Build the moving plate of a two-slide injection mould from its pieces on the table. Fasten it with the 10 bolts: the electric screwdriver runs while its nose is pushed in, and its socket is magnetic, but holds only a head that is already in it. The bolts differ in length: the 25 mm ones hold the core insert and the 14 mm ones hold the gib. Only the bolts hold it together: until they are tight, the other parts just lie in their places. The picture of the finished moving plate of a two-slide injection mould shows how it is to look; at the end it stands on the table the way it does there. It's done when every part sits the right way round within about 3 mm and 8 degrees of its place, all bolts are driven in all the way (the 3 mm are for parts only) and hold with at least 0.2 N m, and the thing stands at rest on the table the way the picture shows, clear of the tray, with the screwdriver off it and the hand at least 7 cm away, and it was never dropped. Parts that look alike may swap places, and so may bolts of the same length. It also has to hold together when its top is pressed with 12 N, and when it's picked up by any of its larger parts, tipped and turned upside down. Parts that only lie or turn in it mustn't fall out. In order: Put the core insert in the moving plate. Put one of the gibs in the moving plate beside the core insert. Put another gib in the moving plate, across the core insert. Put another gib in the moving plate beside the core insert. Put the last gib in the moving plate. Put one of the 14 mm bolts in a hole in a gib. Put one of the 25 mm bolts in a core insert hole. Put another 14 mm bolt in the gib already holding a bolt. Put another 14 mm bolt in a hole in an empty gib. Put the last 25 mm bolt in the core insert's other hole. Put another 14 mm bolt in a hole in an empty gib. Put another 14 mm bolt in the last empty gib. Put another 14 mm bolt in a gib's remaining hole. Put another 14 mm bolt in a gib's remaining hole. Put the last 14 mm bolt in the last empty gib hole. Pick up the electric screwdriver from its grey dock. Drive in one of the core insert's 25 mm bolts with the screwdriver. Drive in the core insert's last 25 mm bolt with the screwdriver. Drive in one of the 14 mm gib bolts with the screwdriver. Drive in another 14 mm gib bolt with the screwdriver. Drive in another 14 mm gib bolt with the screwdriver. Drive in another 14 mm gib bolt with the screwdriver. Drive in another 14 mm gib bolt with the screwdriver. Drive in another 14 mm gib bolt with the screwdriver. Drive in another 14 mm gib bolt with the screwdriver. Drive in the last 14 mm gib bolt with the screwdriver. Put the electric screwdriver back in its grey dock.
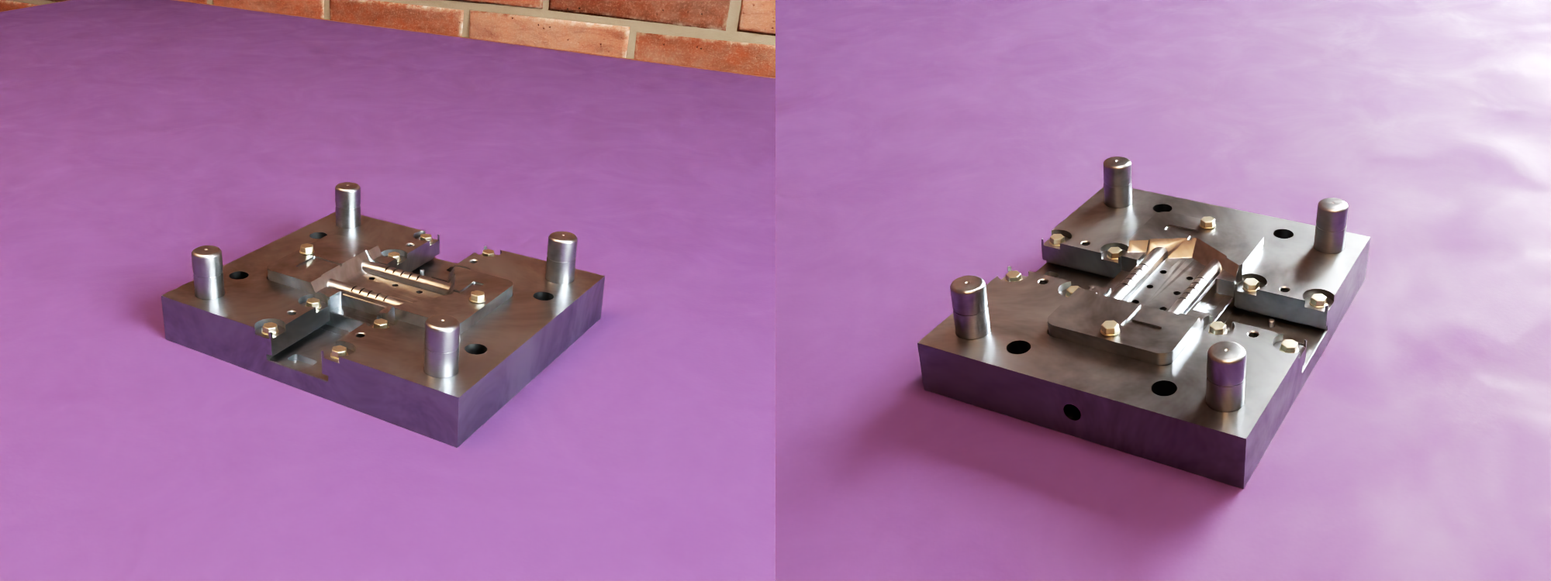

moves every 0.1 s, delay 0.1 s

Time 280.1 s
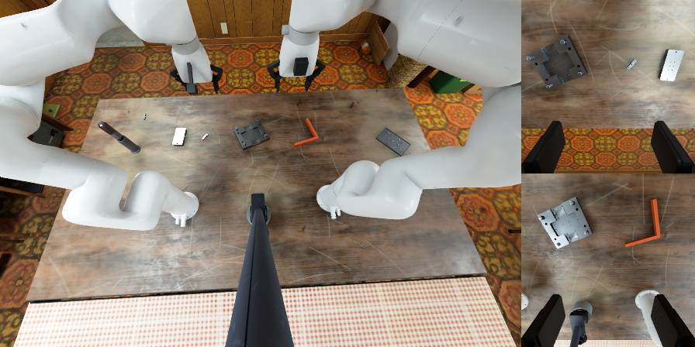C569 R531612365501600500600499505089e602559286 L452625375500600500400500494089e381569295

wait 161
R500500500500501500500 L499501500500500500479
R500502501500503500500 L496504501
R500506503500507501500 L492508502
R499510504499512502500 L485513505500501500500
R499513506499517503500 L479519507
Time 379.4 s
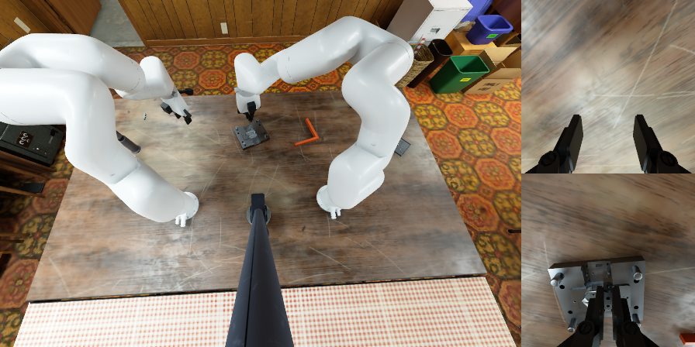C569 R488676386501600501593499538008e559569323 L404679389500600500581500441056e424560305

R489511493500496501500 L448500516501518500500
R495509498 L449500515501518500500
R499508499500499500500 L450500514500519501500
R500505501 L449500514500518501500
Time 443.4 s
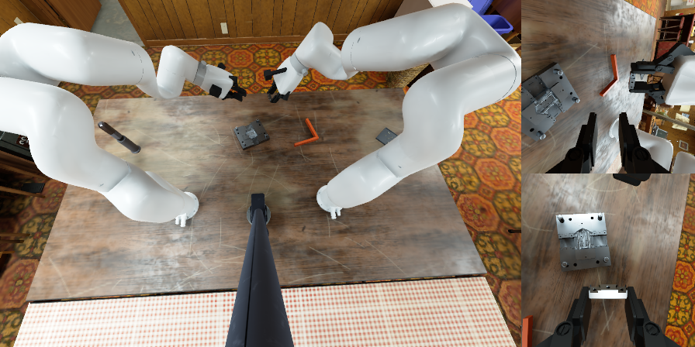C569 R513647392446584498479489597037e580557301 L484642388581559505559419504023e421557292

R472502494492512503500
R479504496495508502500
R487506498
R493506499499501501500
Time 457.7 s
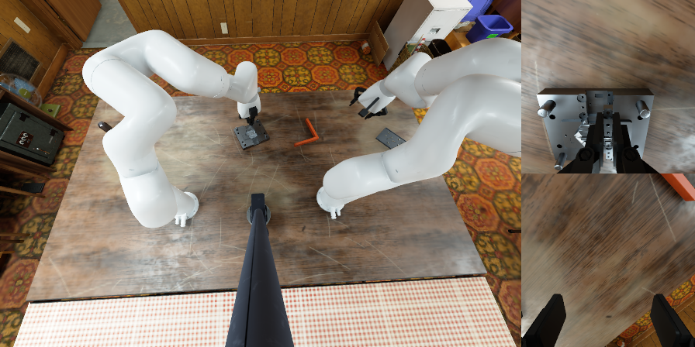C569 R626667387486597520422477559087e592557293 L492682386499600500590501544009e449567307

R548514477504491492500
R547513477504491492500
R549511475503492492500
R549510475503491491500
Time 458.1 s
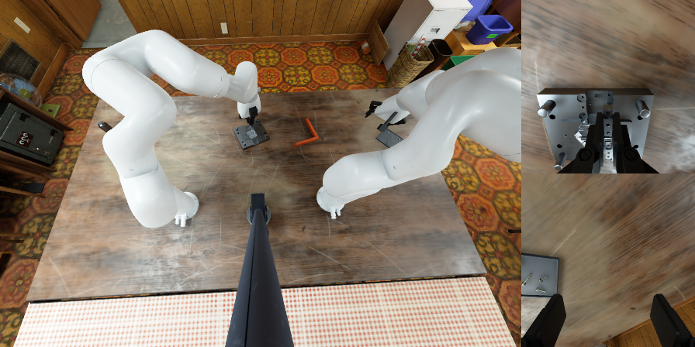C569 R646672377494597523413484546087e594557295 L492682386499600500590501544009e449567307

R549511476503491491500
R546512477503491492500
R545510479502492492500
R540510481502493492500e501506531
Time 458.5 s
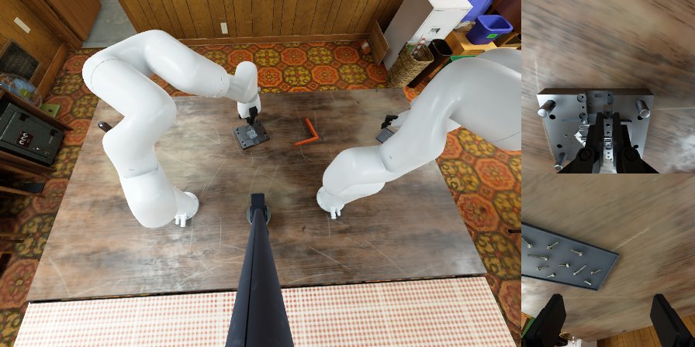C569 R667677367503596527406493534087e594558305 L492682386499600500590501544009e449567307

R529510487502494494500
R520509491501496495500
R513507494500498497500
R506505497
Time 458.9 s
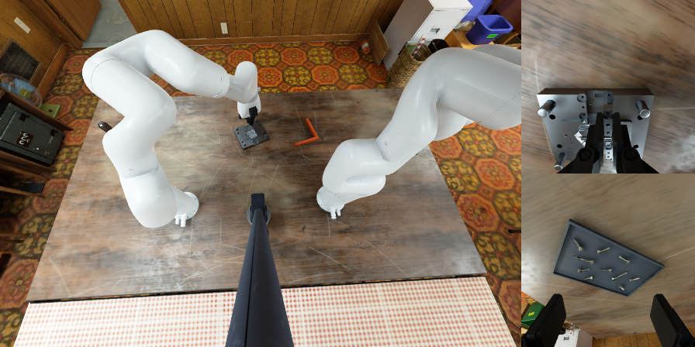C569 R676680362507595529404499528087e596561314 L492682386499600500590501544009e449567307

R502503498
R500502500
hold
hold
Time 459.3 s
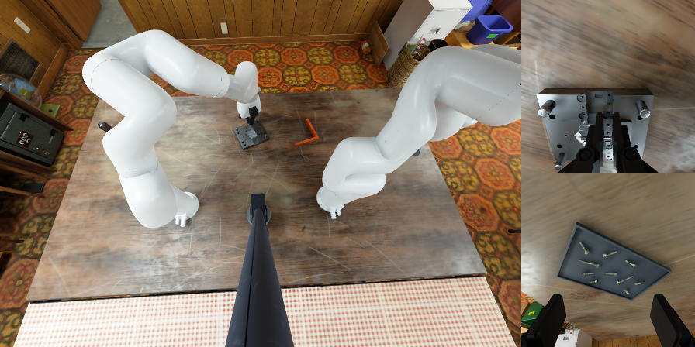C569 R677681362507595529404499528087e596561315 L492682386499600500590501544009e449567307

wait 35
L500501500
L499503501
L498506501
L498509502
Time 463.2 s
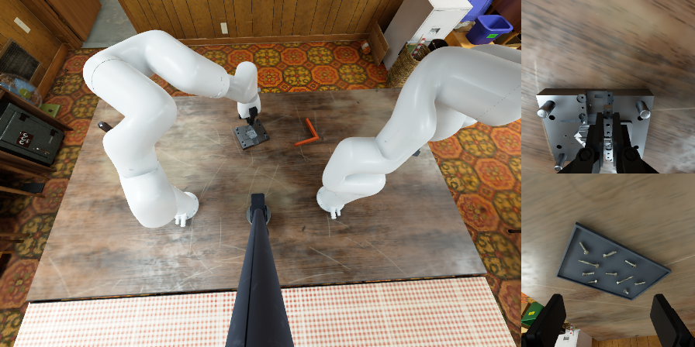C569 R677681362507595529404499528087e596561315 L492683387499600500590501544009e450568307

L498511502499501500500
L498510501
L500507500500500499500
L502505499
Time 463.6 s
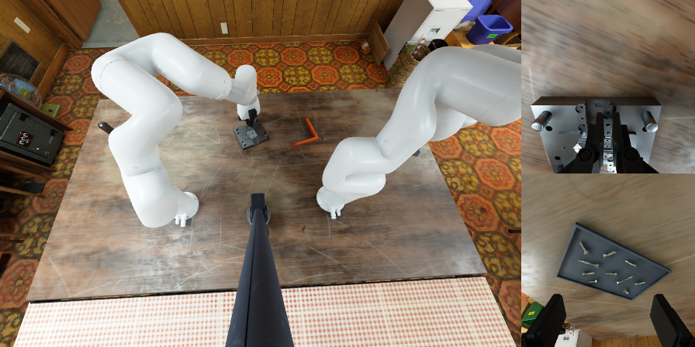C569 R677681362507595529404499528087e596561315 L491687387499600499590501543009e451569309

L502504498
L503501499
L503501498
L502500499
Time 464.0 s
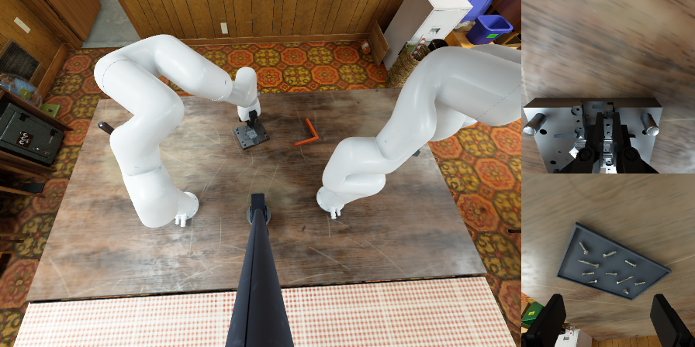C569 R677681362507595529404499528087e596561315 L492689387500600499590501543009e452569309

L502501499
hold
L501502499
L501502500
hold
L500501501
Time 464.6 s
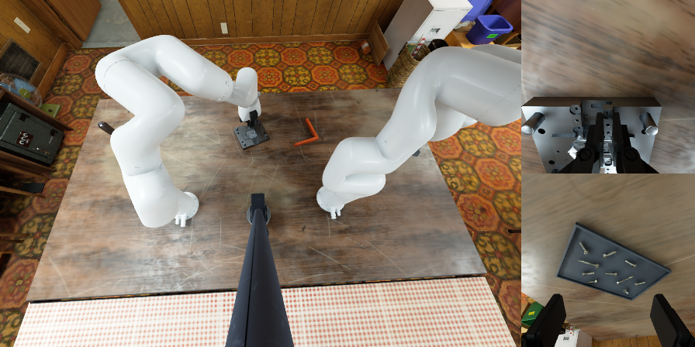C569 R677681362507595529404499528087e596561315 L492689387499600499590501544009e452570310

L500500502
hold
L499500503
L500500502
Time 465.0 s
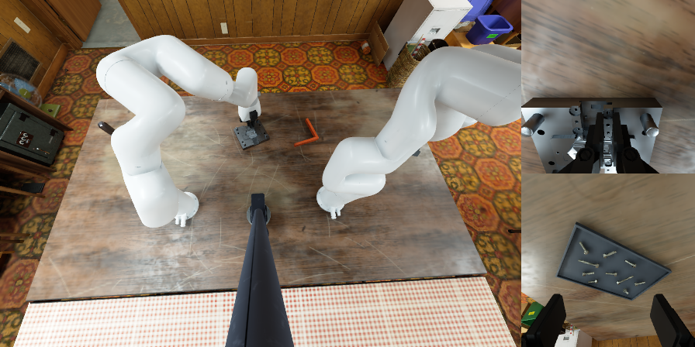C569 R677681362507595529404499528087e596561315 L492689387499600499590501543009e452570310

L500501501
L501501500
L501501499
L501500498
hold
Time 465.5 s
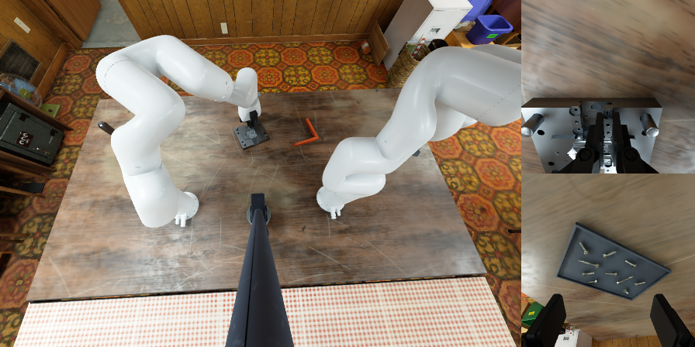C569 R677681362507595529404499528087e596561315 L492689387499600500590501544009e452570310

L500501499
hold
L499501500
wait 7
L499501500500500501515
L499501500500500501507
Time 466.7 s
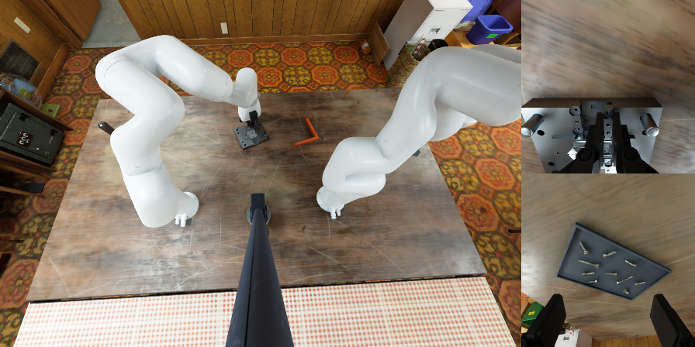C569 R677681362507595529404499528087e596561315 L492689387500600500590500543009e452570310

hold
hold
hold
hold
